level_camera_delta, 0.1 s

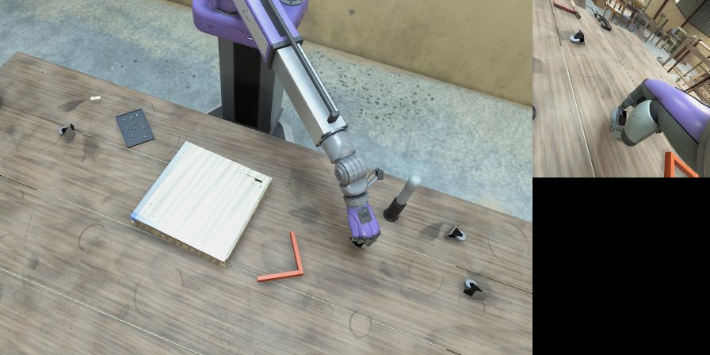R 340 1037 463, 11 99 0, 35 -4 -94, 8, tips 15 28 121, 16 69 123, 7 32 70, -8 29 65, -17 31 57. Base. Camera 1107, 5 85 53, 100 -5 0

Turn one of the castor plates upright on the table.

R499500499510506485492t502521492i503478495m500500500r500500498l501500501
